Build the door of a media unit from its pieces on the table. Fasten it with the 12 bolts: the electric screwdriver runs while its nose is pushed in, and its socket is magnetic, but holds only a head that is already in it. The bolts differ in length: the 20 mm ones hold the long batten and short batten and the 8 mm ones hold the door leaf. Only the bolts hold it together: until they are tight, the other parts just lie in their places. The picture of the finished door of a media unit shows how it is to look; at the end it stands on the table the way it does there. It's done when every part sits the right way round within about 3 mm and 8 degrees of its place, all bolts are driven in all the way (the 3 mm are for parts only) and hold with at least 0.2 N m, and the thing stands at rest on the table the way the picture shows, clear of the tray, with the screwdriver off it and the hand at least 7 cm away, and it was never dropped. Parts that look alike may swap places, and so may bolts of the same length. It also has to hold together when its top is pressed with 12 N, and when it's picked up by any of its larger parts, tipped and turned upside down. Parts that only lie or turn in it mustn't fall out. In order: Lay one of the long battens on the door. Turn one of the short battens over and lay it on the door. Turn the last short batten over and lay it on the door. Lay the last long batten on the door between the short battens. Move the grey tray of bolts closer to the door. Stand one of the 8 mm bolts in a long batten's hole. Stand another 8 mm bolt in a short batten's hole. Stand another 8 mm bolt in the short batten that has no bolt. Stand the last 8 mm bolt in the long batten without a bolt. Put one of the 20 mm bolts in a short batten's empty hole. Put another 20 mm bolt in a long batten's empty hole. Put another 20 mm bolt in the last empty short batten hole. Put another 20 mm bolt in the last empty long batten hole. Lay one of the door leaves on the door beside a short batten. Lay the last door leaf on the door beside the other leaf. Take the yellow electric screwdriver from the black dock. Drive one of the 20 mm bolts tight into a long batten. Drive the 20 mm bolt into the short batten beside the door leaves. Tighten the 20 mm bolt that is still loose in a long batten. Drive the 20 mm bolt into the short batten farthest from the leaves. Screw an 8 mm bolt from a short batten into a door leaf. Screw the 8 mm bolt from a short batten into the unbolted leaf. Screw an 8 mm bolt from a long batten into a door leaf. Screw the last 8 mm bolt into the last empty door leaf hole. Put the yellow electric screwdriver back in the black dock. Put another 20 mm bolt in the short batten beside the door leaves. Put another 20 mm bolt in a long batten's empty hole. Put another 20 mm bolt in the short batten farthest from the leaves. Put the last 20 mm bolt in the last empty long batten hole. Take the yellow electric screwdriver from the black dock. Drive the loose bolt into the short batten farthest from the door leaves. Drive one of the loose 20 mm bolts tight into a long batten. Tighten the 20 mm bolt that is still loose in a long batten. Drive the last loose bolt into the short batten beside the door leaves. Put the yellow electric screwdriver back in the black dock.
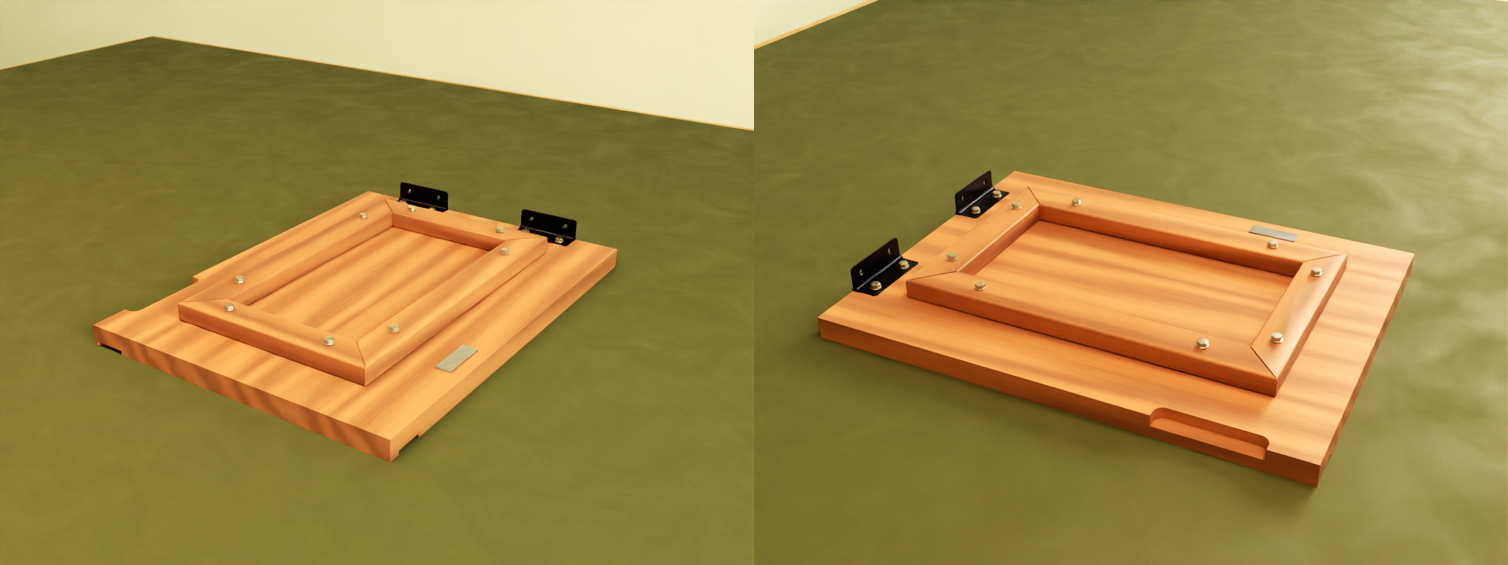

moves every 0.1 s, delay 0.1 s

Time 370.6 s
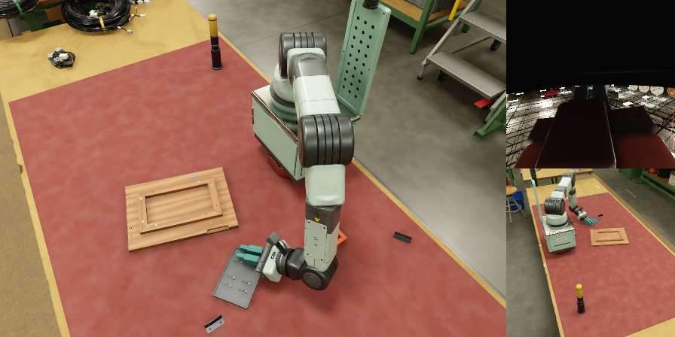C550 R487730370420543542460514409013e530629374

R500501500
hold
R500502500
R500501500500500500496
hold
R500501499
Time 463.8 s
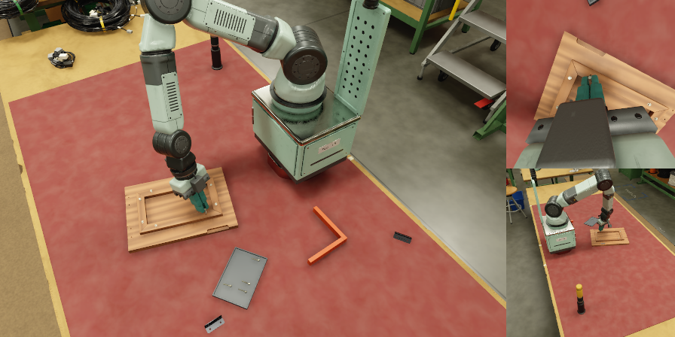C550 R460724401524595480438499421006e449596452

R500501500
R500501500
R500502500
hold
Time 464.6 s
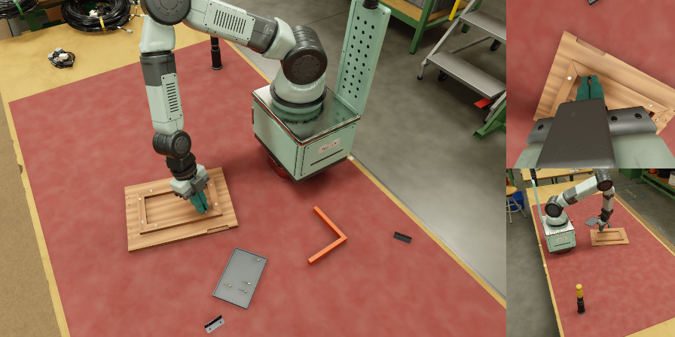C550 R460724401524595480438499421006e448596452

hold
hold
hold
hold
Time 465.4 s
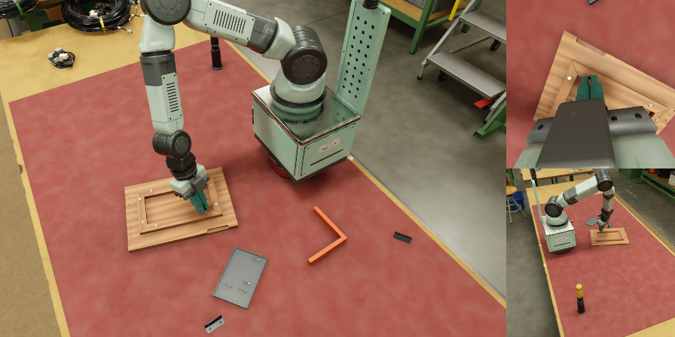C550 R460724401524595480438499421006e448597452

R499501500500500501500
hold
R499501500500500501500
hold
hold
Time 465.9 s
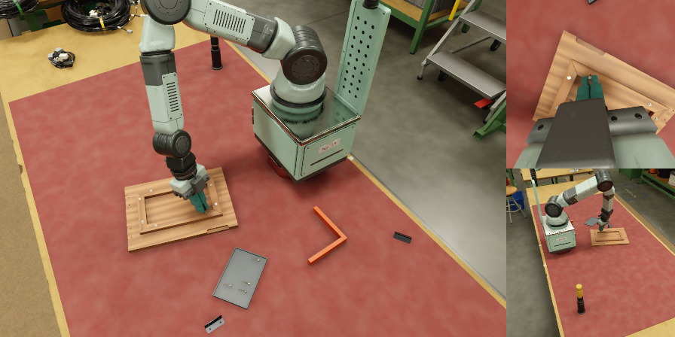C550 R459724401523595479438498421006e448597453

hold
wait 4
R500500499
R500500499500500501500
R500501499
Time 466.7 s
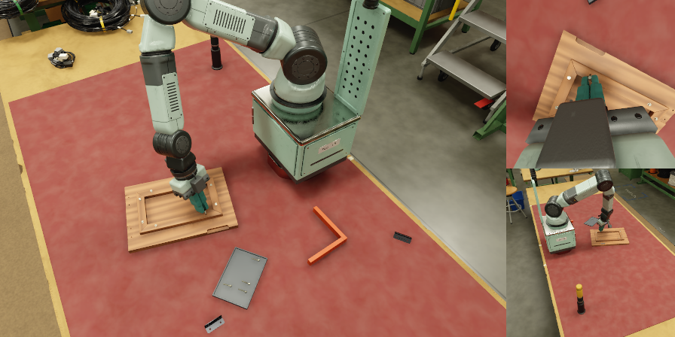C550 R459724401523595479439498421006e448596452

hold
hold
hold
hold
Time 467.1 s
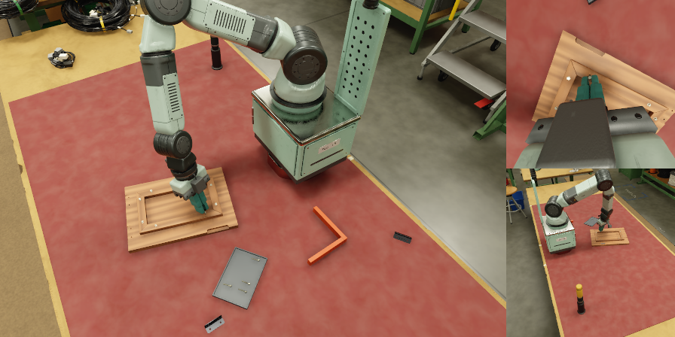C550 R459724401523595479439498421006e448596452

hold
hold
Re499502504
hold
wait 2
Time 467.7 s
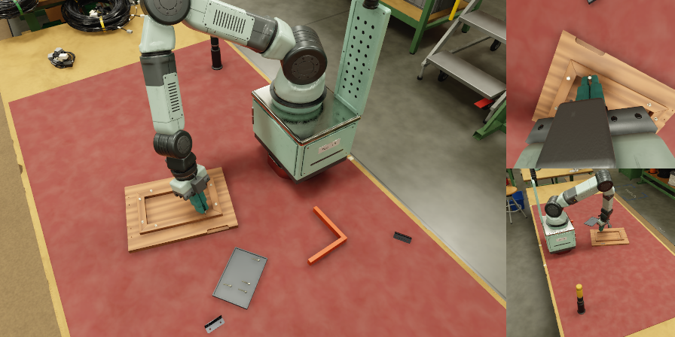C550 R459724401523595479438498421006e448597453

R500501499
hold
R500502500
hold
R500502500
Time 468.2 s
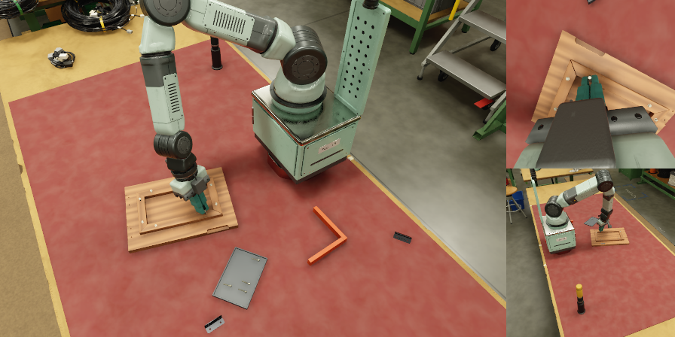C550 R459725401523595479438498421006e448597452

hold
R500501500
hold
hold
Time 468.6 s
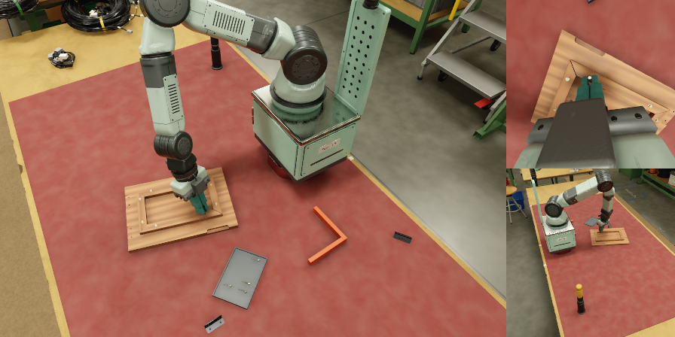C550 R459725401523595479439498421006e448598452

hold
hold
hold
hold
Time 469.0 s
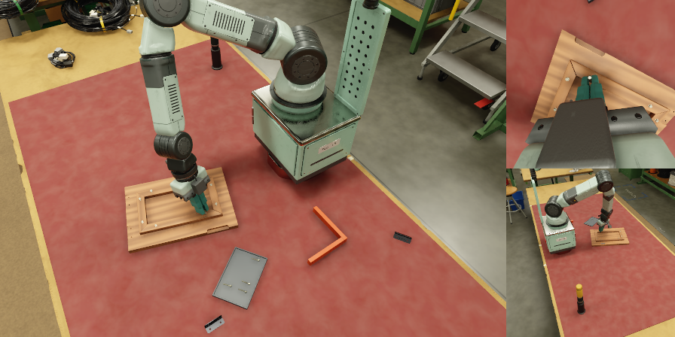C550 R459725401523595479439498421006e448598452

hold
hold
hold
hold
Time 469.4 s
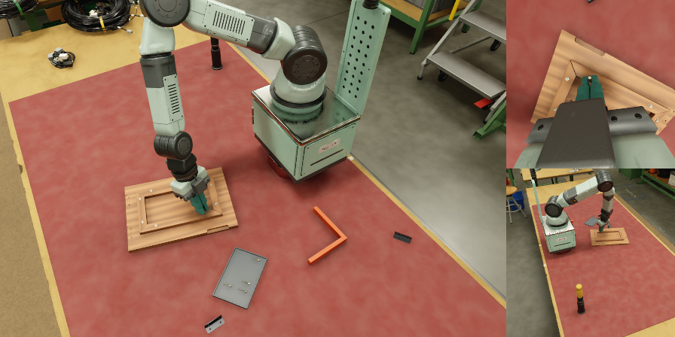C550 R459725401523595479438498421006e448598452

hold
hold
hold
hold
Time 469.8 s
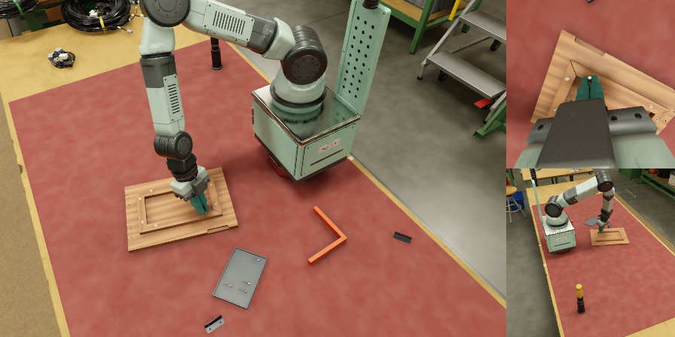C550 R459725401523595479439498421006e448598452

hold
hold
hold
hold
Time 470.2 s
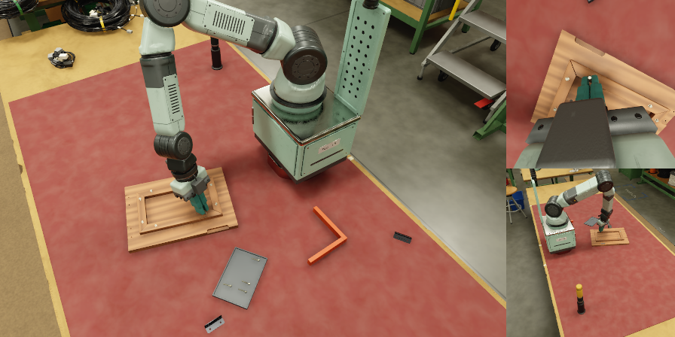C550 R459725401523595479439498421006e448598452

hold
hold
hold
hold
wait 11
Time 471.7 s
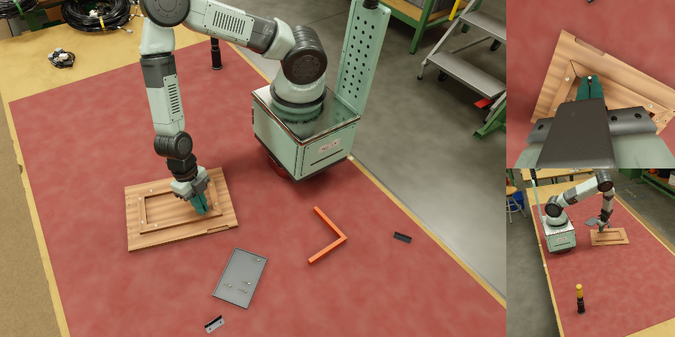C550 R459725401523595479439498421006e448598452

hold
hold
hold
hold
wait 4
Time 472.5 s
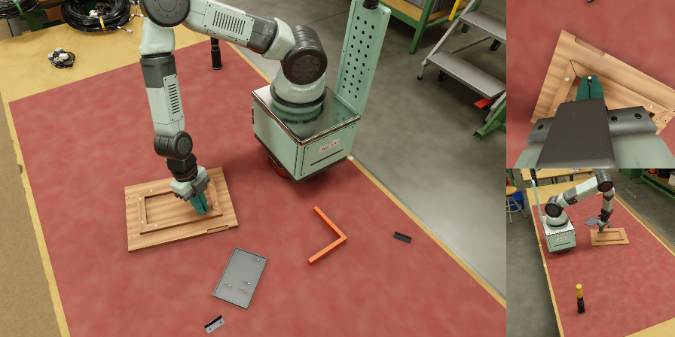C550 R459725401523595479439498421006e448598452

hold
hold
hold
hold
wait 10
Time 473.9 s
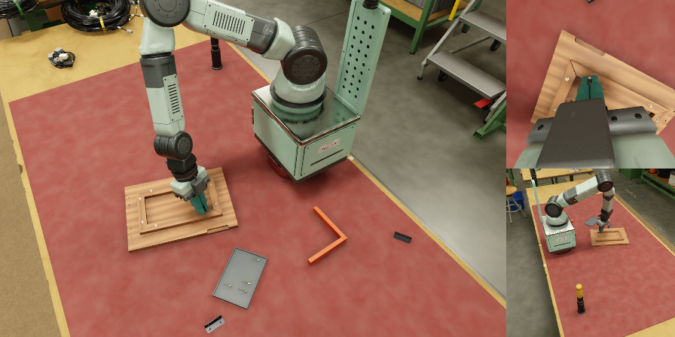C550 R459725401523595479438498421006e448598452

hold
R500500500500500500515
R500500500500500500508
hold
hold
